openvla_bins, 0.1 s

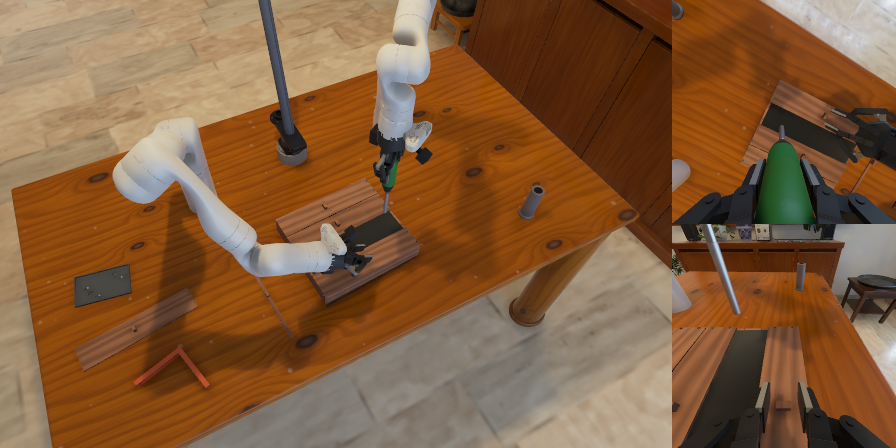R 67 77 1287, 70 -1 72, 51 71 -49, 29. L 131 -131 1204, 0 59 81, -54 68 -50, 38. Camera 1966, 1 -58 -82

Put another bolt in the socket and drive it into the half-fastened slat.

118 126 124 134 126 137 75 113 123 127 128 128 128 0
